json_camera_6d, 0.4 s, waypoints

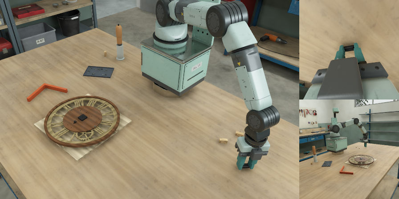R 342 233 962, -2 79 62, -100 4 -8, 31. Camera 791, 2 -79 -62
{"arm": {"position": [0.342, 0.233, 0.962], "rotation": [0.088, 0.614, -0.784, -0.996, 0.038, -0.082], "gripper": 0.031}}

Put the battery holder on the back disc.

{"arm": {"position": [0.235, 0.175, 0.973], "rotation": [0.492, 0.544, -0.680, -0.871, 0.289, -0.398], "gripper": 0.000}}
